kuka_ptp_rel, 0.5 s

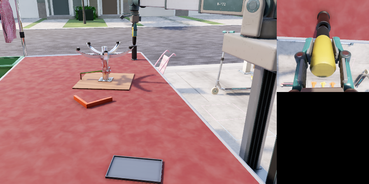R joints 66 90 250 250 1 -90 109, 438 -878 195, 2 1 -100, 7 -100 -1, 34. Torso joints 694. Base. Camera 782 954 456, -19 -91 -36, -98 20 0

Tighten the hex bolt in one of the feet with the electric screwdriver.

PTP_REL {A1 -0.41, A2 4.17, A3 -0.9, A4 -0.9, A5 0.00, A6 -4.16, A7 -0.01}
GRIP(19.9)
